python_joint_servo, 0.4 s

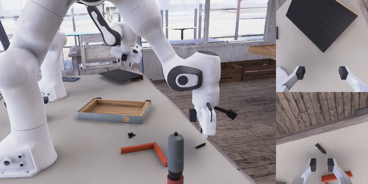R joints 0 33 -7 117 7 31 4, 650 -434 62, 0 0 -100, -27 -96 0, 24. L joints 45 8 -46 140 -28 45 -95, 512 429 161, -13 43 -89, 88 -37 -31, 72. Camera 260 -1189 486, 19 93 -31, 98 -21 -4
right.servo_j([-0.002, 0.568, -0.120, 2.039, 0.119, 0.541, 0.066])
right.gripper.move(0.024)
left.servo_j([0.782, 0.144, -0.807, 2.442, -0.494, 0.793, -1.665])
left.gripper.move(0.072)

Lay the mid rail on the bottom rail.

right.servo_j([-0.002, 0.568, -0.120, 2.038, 0.119, 0.542, 0.066])
left.servo_j([0.684, 0.408, -0.747, 2.307, -0.474, 0.797, -2.108])
left.gripper.move(0.079)
